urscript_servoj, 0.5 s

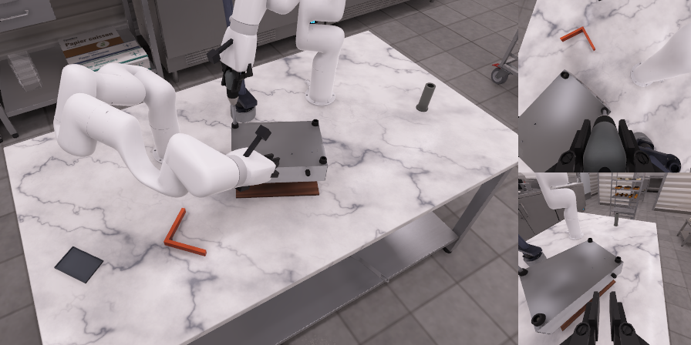R joints 107 -58 -89 110 3 72 -91, 501 -179 284, -30 81 -50, 94 34 1, 13. L joints 38 -15 30 118 12 55 -12, 210 -138 342, 8 -33 -94, -97 -26 0, 36. Camera 1110 -552 1049, -58 33 -75, 49 87 0
servoj([1.8704, -1.0097, -1.5477, 1.9248, 0.0481, 1.2579, -1.5927]) # right
rq_move(218) # right
servoj([0.6602, -0.2644, 0.5272, 2.0643, 0.2098, 0.9652, -0.2010]) # left
rq_move(152) # left

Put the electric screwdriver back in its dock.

servoj([1.8704, -1.0114, -1.5477, 1.9249, 0.0479, 1.2578, -1.5950]) # right
servoj([0.6620, -0.2679, 0.5280, 2.0878, 0.2134, 0.9396, -0.2051]) # left
rq_move(255) # left
